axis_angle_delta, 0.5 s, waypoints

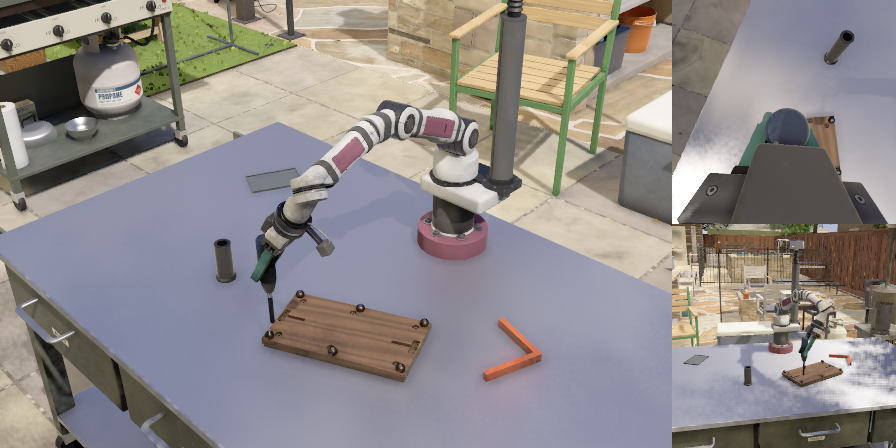R 568 -15 192, 12 -48 -87, -97 -25 1, 34. Camera 1370 1070 1114, -58 -63 -52, -72 69 -3

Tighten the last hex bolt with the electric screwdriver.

position: 0.3 -0.7 -0.5; rotation: -0.70 -0.59 0.41 0.3; gripper: 0.0
